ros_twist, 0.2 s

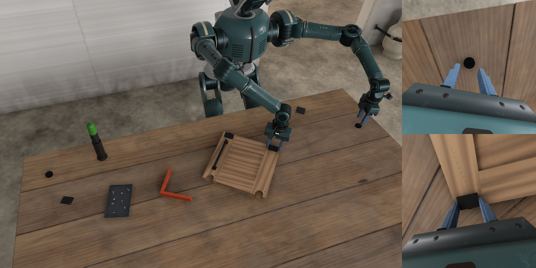R 532 -17 787, 1 -2 -100, -63 -77 1, 45. L 519 469 810, 0 0 -100, 94 -35 0, 42. Base. Camera 1299 -617 1847, -65 21 -73, 30 95 0

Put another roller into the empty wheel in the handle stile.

right_twist: {linear: {x: -0.001, y: 0.000, z: 0.000}, angular: {x: 0.01, y: 0.02, z: 0.00}}
right_gripper: {position: 0.059}
left_twist: {linear: {x: 0.000, y: 0.000, z: 0.000}, angular: {x: 0.00, y: 0.00, z: 0.00}}
left_gripper: {position: 0.042}
cmd_vel: {linear: {x: 0.000, y: 0.000}, angular: {z: 0.00}}
